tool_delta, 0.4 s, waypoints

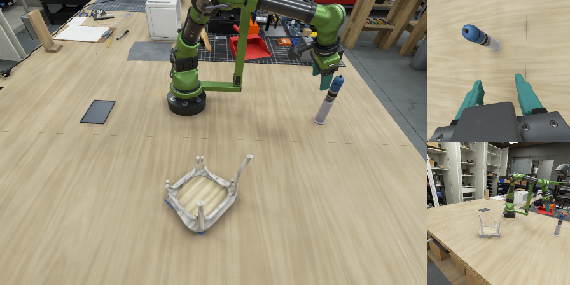R 365 406 669, 32 92 24, 14 20 -97, 56. Camera 656, 3 73 68, 100 -3 0

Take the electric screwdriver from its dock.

R609442557494498453500
